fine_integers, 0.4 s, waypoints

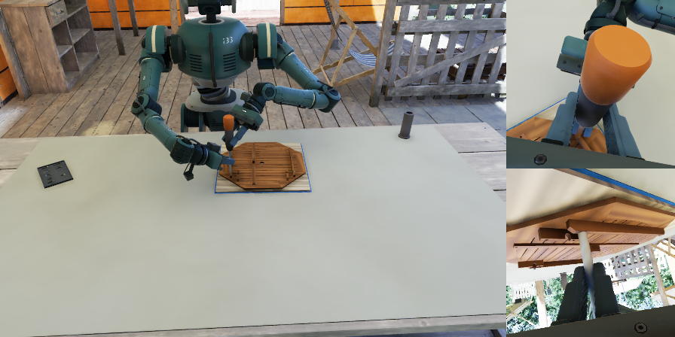R 480 55 79, -54 66 -53, -77 -63 0, 9. L 477 59 157, 55 -60 -58, -73 -68 0, 29. Base. Camera 1610 95 793, -83 3 -55, 5 100 -1
48029,5513,7852,-21995,10390,12234,921,47689,5922,15661,23012,-10035,11805,2913,0,0,0

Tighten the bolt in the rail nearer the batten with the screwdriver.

48009,5515,7839,-22022,10337,12206,12,47790,6118,15450,20792,-12829,10541,0,-1,0,0
